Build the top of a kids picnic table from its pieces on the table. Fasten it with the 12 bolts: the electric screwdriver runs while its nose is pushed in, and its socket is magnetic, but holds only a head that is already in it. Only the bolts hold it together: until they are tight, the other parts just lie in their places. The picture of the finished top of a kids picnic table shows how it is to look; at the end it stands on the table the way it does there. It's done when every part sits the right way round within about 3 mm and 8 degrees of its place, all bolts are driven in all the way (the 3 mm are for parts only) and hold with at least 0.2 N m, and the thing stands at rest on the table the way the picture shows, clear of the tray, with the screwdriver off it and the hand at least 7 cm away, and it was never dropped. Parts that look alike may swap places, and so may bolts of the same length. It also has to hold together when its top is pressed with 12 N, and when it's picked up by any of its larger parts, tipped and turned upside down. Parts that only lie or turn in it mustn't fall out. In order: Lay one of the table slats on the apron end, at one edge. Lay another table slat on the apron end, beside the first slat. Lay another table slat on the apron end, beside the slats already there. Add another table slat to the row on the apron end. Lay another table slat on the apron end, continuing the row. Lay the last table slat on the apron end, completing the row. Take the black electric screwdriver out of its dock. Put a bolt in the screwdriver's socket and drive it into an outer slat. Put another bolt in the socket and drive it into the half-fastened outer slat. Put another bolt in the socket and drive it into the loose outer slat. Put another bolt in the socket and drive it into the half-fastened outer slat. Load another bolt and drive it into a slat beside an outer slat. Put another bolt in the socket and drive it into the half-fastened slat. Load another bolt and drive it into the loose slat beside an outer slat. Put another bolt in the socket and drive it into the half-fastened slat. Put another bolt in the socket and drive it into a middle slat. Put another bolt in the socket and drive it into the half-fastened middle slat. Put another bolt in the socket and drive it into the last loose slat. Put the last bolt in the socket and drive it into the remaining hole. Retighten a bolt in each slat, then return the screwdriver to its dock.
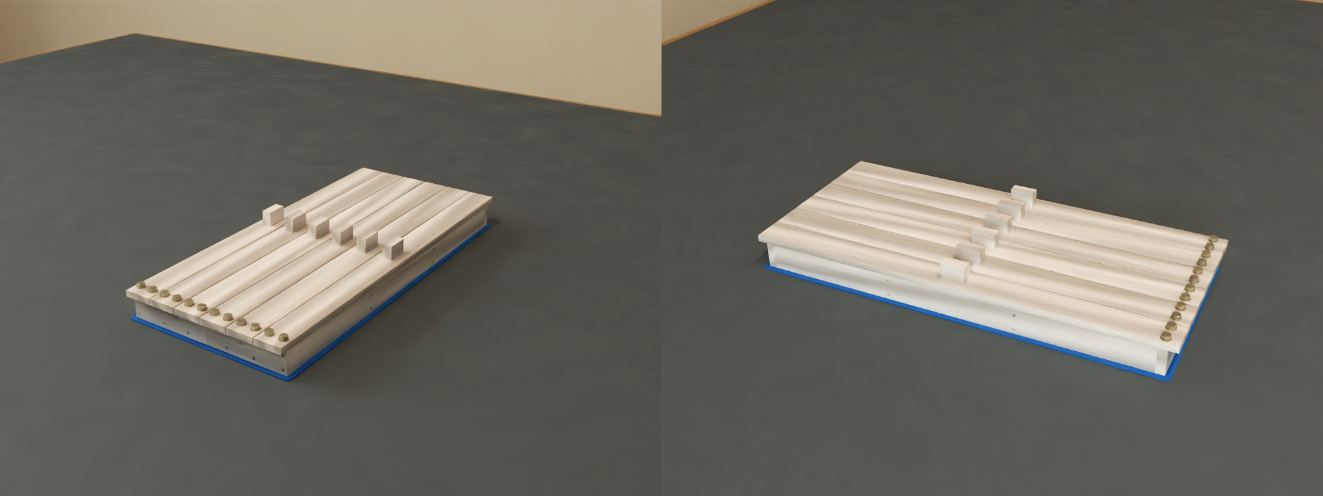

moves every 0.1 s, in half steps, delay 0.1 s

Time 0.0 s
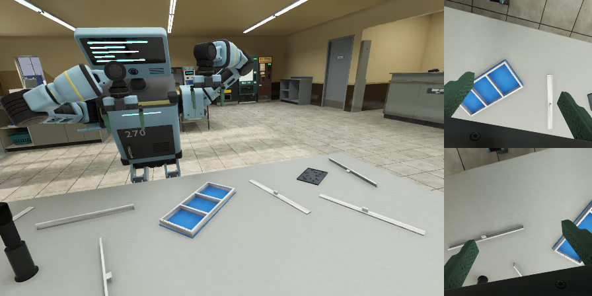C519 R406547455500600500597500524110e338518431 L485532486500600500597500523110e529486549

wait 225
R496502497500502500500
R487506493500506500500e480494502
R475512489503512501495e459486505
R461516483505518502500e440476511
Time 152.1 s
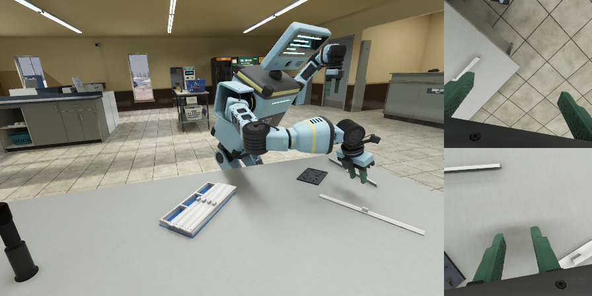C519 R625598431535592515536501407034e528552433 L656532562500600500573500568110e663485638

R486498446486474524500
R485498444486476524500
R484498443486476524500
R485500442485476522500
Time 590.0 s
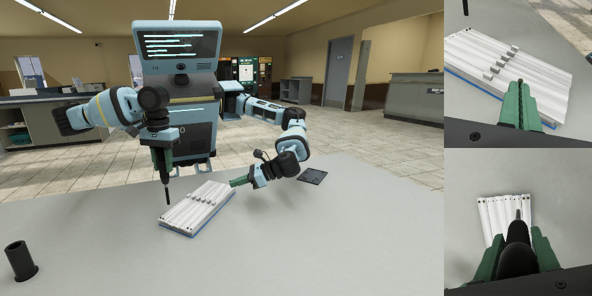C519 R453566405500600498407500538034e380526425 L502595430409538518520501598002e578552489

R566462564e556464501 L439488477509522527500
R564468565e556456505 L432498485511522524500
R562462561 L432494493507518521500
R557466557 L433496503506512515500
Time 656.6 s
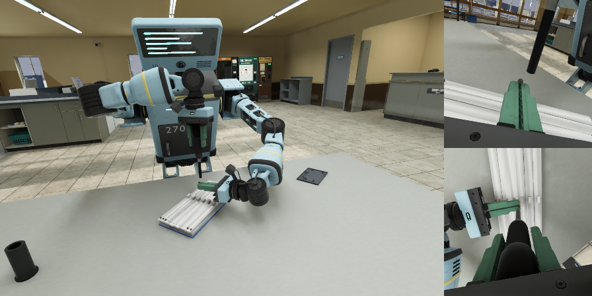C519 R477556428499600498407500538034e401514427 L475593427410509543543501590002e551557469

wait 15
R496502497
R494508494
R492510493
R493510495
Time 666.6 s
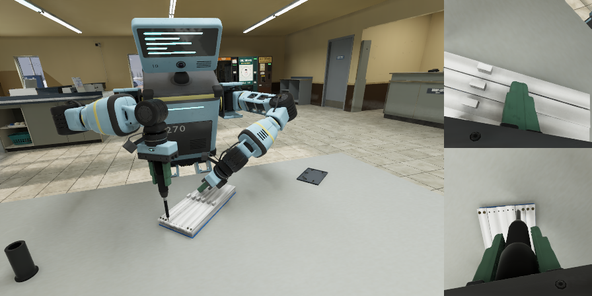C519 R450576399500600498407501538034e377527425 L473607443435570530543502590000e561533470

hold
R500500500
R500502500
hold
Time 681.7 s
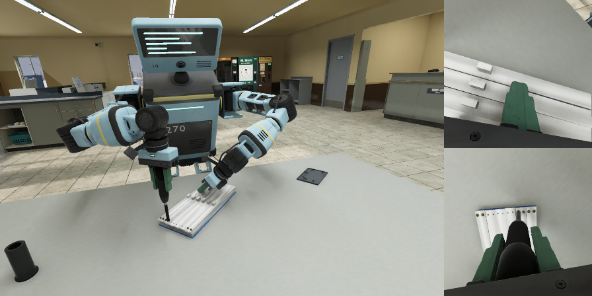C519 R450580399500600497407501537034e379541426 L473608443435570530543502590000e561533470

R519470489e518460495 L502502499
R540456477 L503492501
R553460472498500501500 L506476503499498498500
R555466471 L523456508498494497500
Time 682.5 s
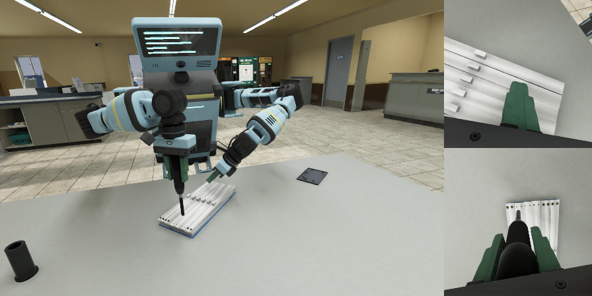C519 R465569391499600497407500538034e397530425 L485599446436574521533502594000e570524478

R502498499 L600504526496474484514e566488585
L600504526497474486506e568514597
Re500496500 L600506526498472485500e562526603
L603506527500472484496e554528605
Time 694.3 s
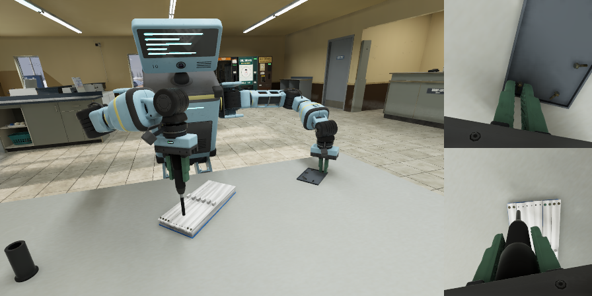C519 R466568391499600497407500537034e398530425 L617615486509599507422502563010e595534552

L500504500
hold
hold
L498500501500500500497
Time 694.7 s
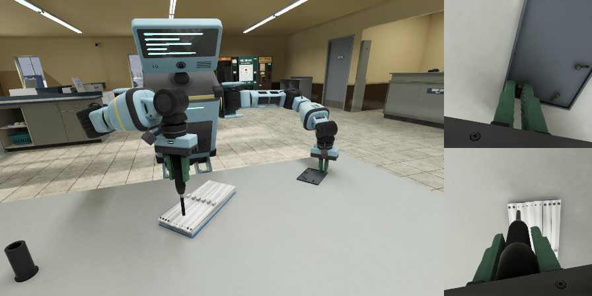C519 R466568391499600497407500537034e398530425 L617615486509599507422502563010e595534552

hold
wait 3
L498500497
L494500494
L493500492
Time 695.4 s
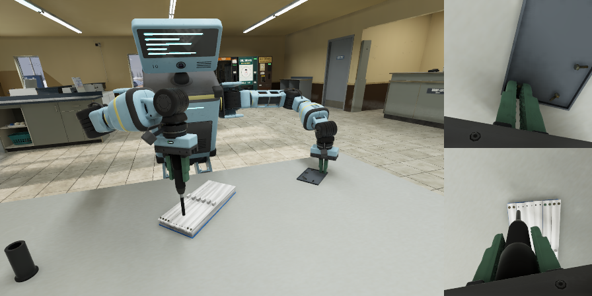C519 R466568391499600497407500537034e398530425 L617615485509599507422502563007e595534552

L493500492500500500503
hold
hold
L502498503497500502500
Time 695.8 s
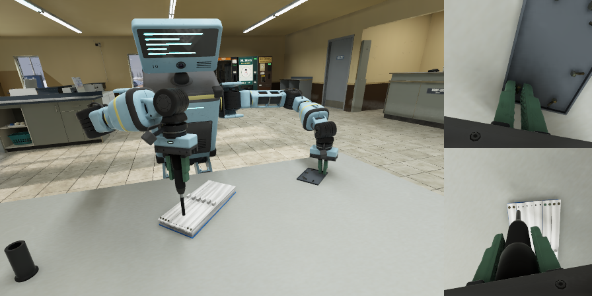C519 R466568391499600497407500537034e398530425 L616615484509599507422502563009e595534550

L503496505494500506500
L503494505491500508500
L505492504487500510500
L505494504491500508500
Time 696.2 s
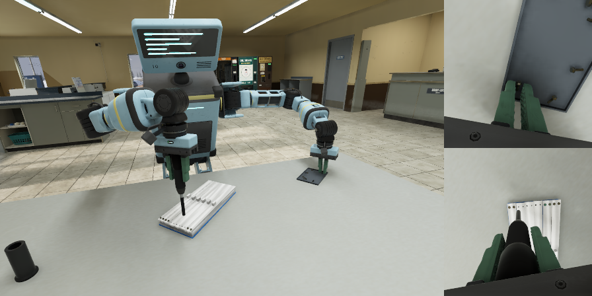C519 R466568391499600497407500537034e398530425 L616615485505600503422502563009e595534553

L502496503494500506500
hold
hold
hold
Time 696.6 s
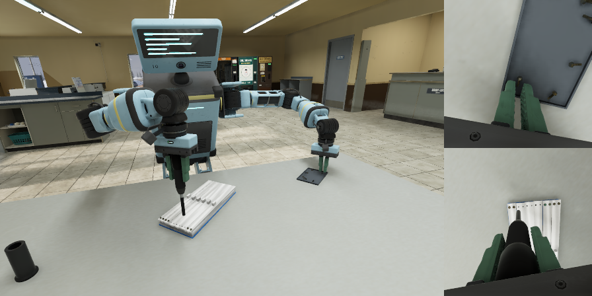C519 R466568391499600497407500537034e398530425 L617614485501600498422502563009e594534556

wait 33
L500502500500498500500
L502506499500496500500
L503506501
L501506502
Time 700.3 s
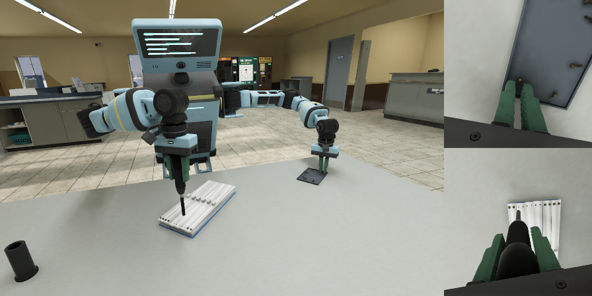C519 R466568391499600497407500537034e398530425 L617614485501600498421502562009e594534556

L500506500
L500506500
L500504500
L500504500
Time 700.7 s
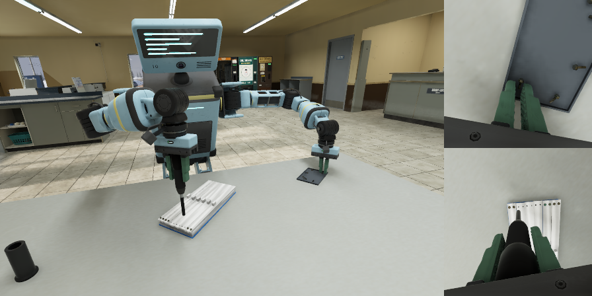C519 R466568391499600497407500537034e398530425 L617615485501600498421502561009e594534555

L500502500500500500491
hold
hold
hold
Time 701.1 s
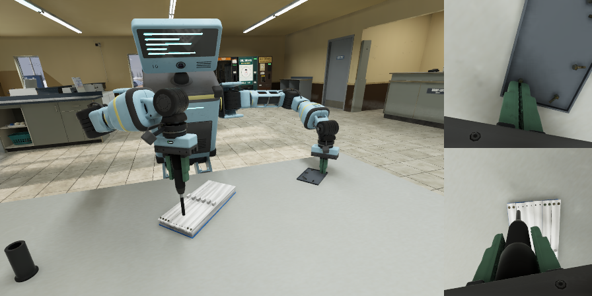C519 R466568391499600497407500537034e398530425 L617616485501600498421502561002e594534555

hold
hold
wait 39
L499492498
L496478497
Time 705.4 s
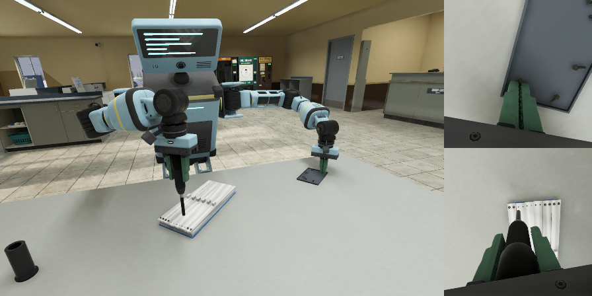C519 R466568391499600497407500537034e398530425 L617616485501600498421502561002e594534555

L486458492497506502500
L472446486496512505500
L452456476494522506500
L437476466492528509500
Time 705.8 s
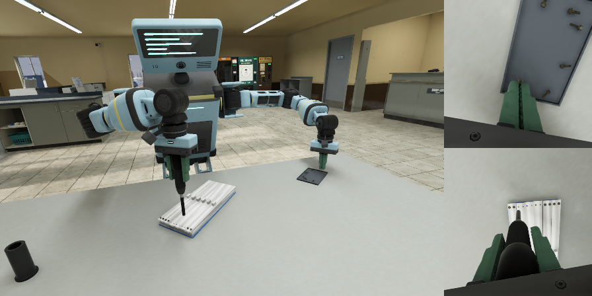C519 R466568391499600497407500537034e398530425 L614608484499600496424502565002e594534558

L427490461491532512500
L425494460489534513500
L426496462490532515500
L424496463490530515500
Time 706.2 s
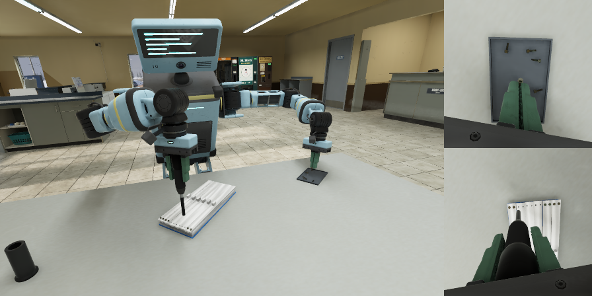C519 R466568391499600497407500537034e398530425 L599604476490599490441502581002e594533556

L421496462491530517500
L421496462492530518500
L420496460492530518500e505488456
L417494459493530520500
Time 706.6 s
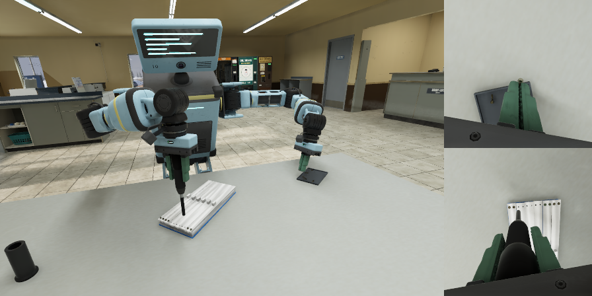C519 R466568391499600497407500537034e398529425 L582603467476596488461502592002e595533549

L417494462494528522500e503486443
L417496462495528524500
L417494459495526524500
L417494462498526524500e496496431
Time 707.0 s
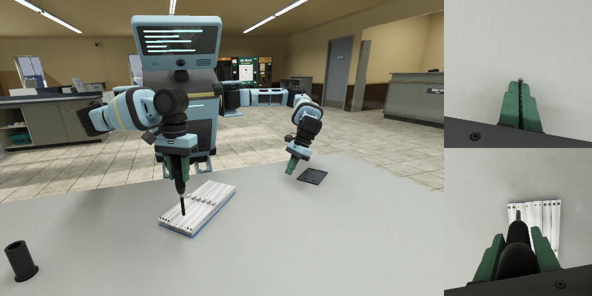C519 R466568391499600497407500537034e398528425 L564602458459591490481502598002e596530537

L418492461499524526500
L418492461499524526500
L416494465500524528500e486508425
L416492465501522530500
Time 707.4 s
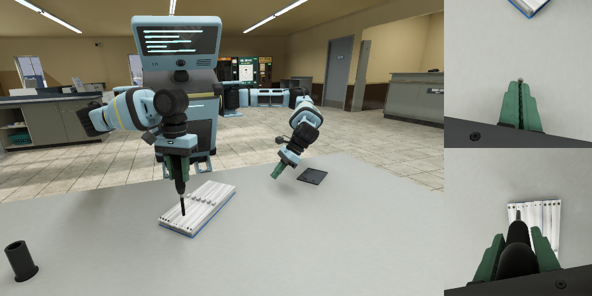C519 R466568391499600497407500538034e398528425 L546601450441581499500501600002e594530521

L418490464502520529500
L417488462503520530500
L419492463505520529500
R501500502 L422490464508518530500
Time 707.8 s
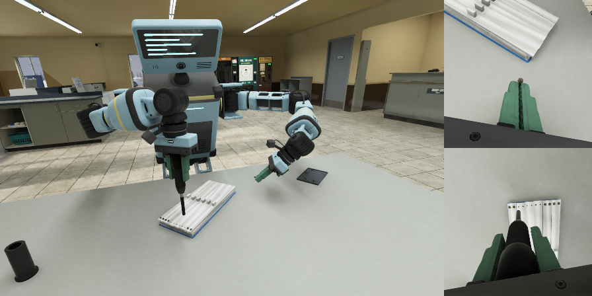C519 R466568391499600497407500537034e398530425 L528599442426566511516501599002e589534505

R503494510 L421490466508516530500e453532428
R506490522 L422490468508516530500
R511482540e494476501 L421488466509514532500
R516476557e494468501 L424490467510512531500
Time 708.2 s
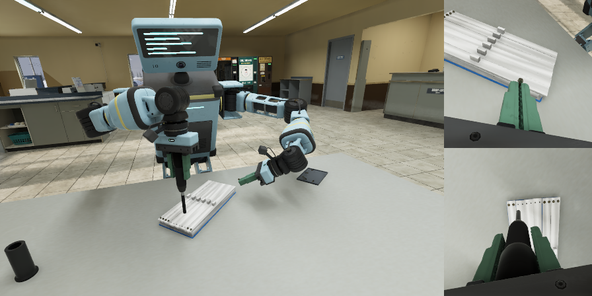C519 R467567393499600497407500537034e398529425 L511596434415547525529501596002e579542489

R523464574e497454502 L424486467513512532500
R525466585 L425490469513512532500e419548442
R525462589 L424490474511510528500
R526458586e511456508 L423488481508508523500
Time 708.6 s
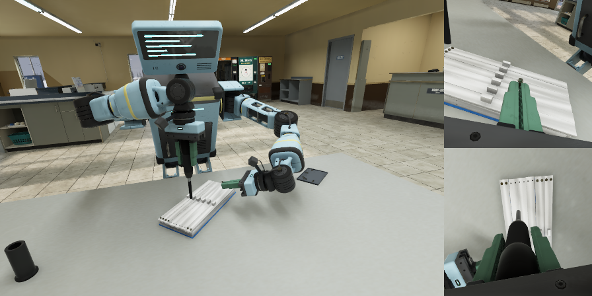C519 R471562408498600497407500538034e397521425 L494594427410523537538500592002e564553475

R521474582 L428506502509506516500
R518472568 L439500509505502509500
R512490546 L455502514502502503500
R508504523 L469502510
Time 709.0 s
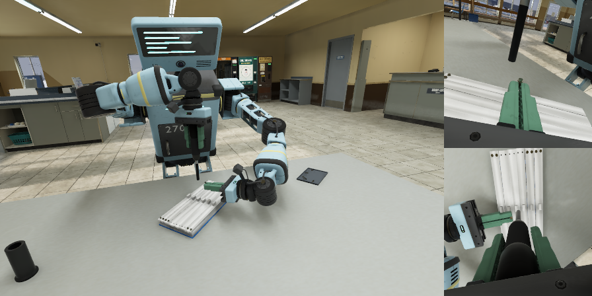C519 R475555425499600497407500538034e400514427 L479593426410509542542500591002e551558470

R504508507 L485502506
hold
R500498500
hold
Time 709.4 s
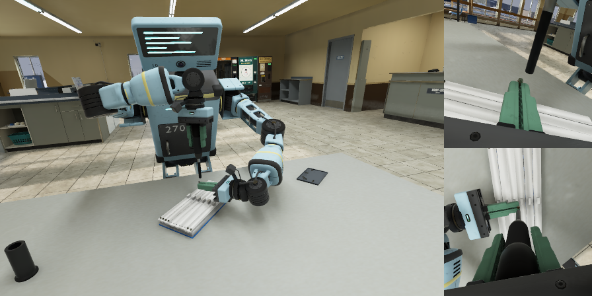C519 R476556428499600497407500538034e401515427 L475593427410509543543501590002e551559470

hold
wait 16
R497502499
R495506496
R493508492
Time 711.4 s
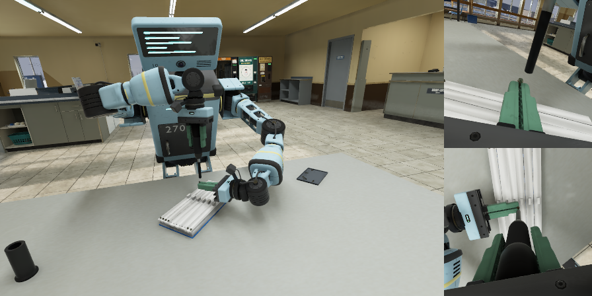C519 R476556428499600497407500537034e401515427 L475593427410509543543501590002e551559470

R496508493
R498506497
R499504498
R500504500
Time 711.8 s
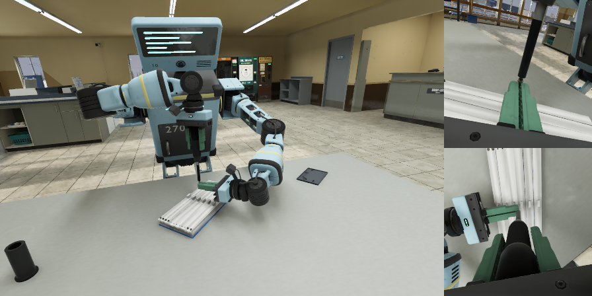C519 R475558427499600497407500538034e400516426 L475593427410509543543501590002e551559470

hold
R501502502
hold
R502502499
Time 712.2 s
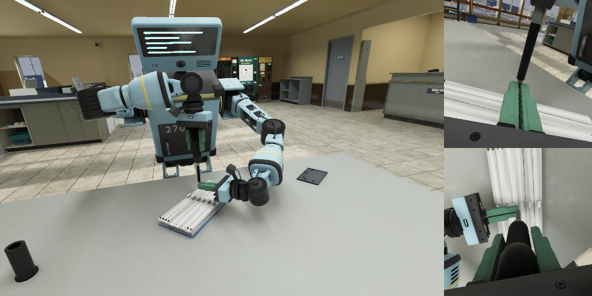C519 R475559427499600497407500538034e400516426 L475593427410509543543500590002e551559470

R502502499
L500498500501500502500
R500504500
R500506500
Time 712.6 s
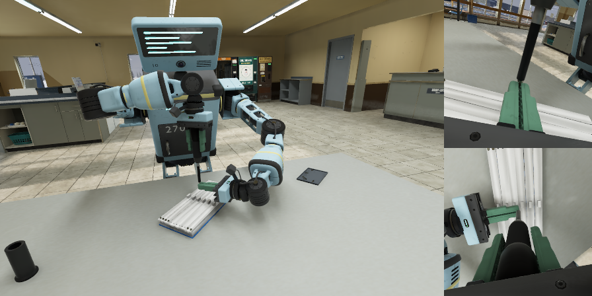C519 R475559427499600497407500537034e400516426 L475594427410509543543500590002e551559470

R500506500
R500508500
R499508503
R499510503
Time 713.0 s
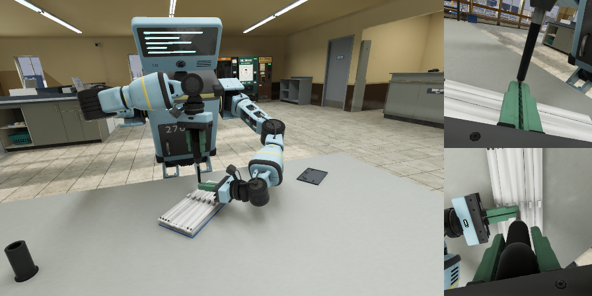C519 R476560427499600497407500538034e400517426 L475594427410509543543500590002e551559470

R500510500
hold
hold
hold
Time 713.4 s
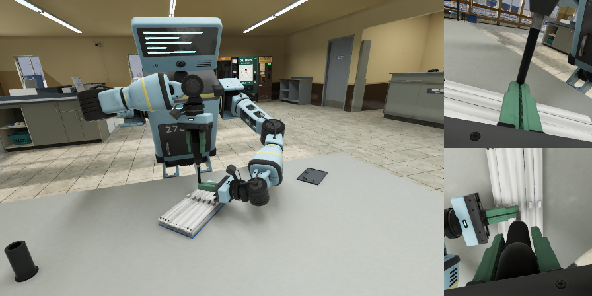C519 R476561427499600497407500537034e400517426 L475594427410509543543500590002e551559470

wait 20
L500498500501500502514
L500498500501500502510
hold
hold
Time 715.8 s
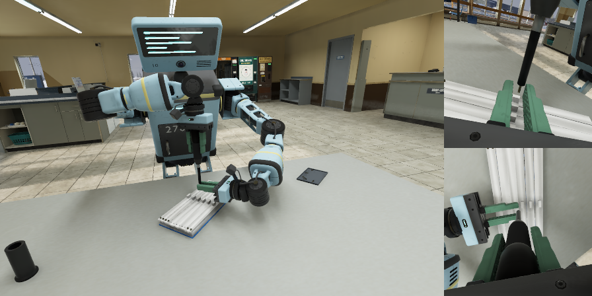C519 R476561427499600497407500537034e400518426 L475593427410508543543501590015e551559470

R498494497 L504504500499500498500
R495488487 L513506495
R490490466 L522510494496500493500
R483502441 L528518500492500482500
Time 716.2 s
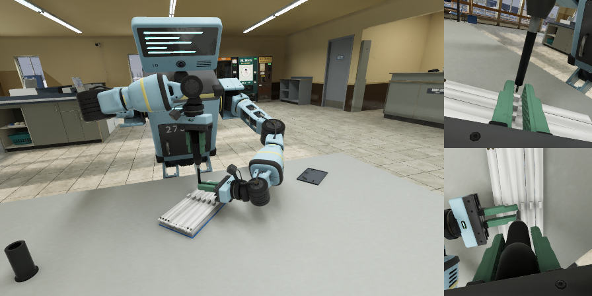C519 R475561426499600498407500537034e399518426 L476593427410509543543501590013e551559470

R476514421 L528518505488498475497
R473524407499500498500 L524516510486500471500
R473526407 L517516513486500471500
R475528411 L512516514484500472500e533454506
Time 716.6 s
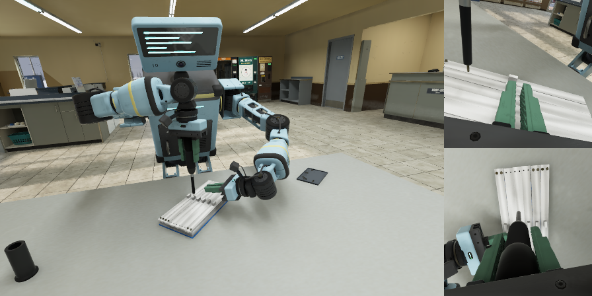C519 R471564410499600498407500537034e396520425 L482597428413527541543501590008e557553471

R479530427e497510499 L513516515483500470500
R485532449497500499500 L514512517485500469500
R494526469 L515510514485500469492
R498528488 L514518517486500471500
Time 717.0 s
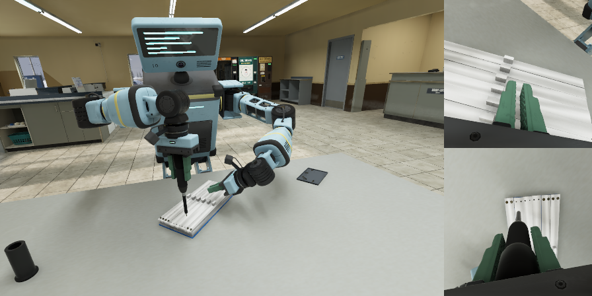C519 R466570393500600497407501537034e395523425 L485600431421550536543502590008e563543473

R500516496 L512518514487500473500
L510522510490500478500
L508522507494500485500
L504520503
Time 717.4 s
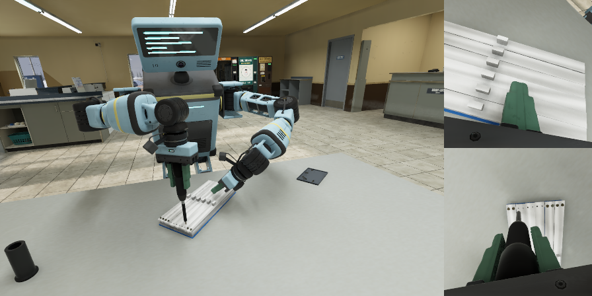C519 R466575392500600496407501537034e395525425 L487605434433568531543502590000e565536474

L501514502
hold
hold
hold
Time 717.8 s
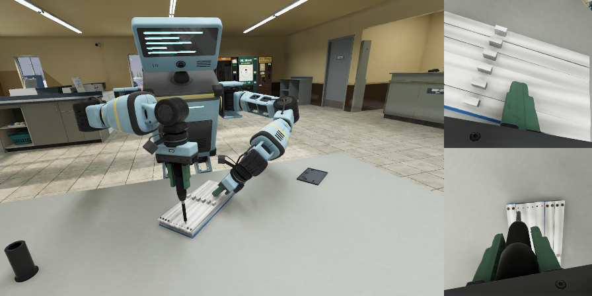C519 R466575392500600496407501537034e395525425 L488608434435570530543501590000e565536474

hold
hold
hold
hold
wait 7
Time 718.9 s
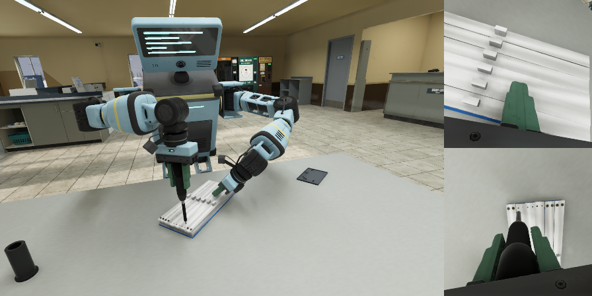C519 R466575392500600496407501537034e395525425 L488607434435570530543501590000e565536474

hold
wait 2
R498500497
R496502493
R496504493
